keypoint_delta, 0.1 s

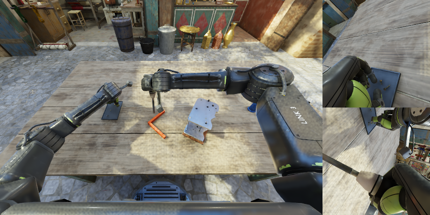R -34 402 482, 32 61 73, -95 20 24, 0, tips 15 43 122, 21 50 125, 4 44 121, -12 47 122, -27 89 109. L -289 542 480, -2 100 2, 71 3 -71, 4, tips 17 -33 106, 18 -61 108, 6 -44 74, -10 -40 66, -21 -39 59. Base. Head 0 50. Camera 573, 0 77 64, 100 0 0

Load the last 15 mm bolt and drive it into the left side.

R500498500500502499500502499t504521491i497473485m500499500r500500500l500500500 L500500500494500506504500503t500500500m500500500r500500500l500500500 B500500500
